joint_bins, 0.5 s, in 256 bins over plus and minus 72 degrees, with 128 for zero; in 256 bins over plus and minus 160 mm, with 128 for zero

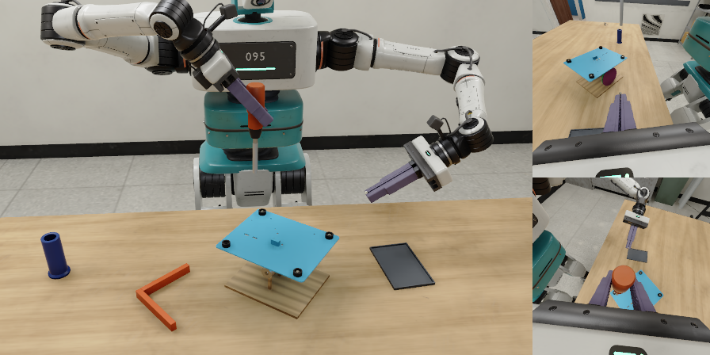R joints 119 36 -98 93 -39 69 135, 430 -6 1120, -10 63 -77, 99 16 0, 37. L joints 74 77 -87 95 -36 67 -80, 421 247 910, 0 -84 -55, -98 -11 16, 2. Torso joints 319. Base. Camera 1355 -82 1503, -86 8 -50, 9 100 0

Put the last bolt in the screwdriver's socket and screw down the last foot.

126 97 128 114 131 118 131 55 122 125 127 136 152 118 98 0 129 128 128 128
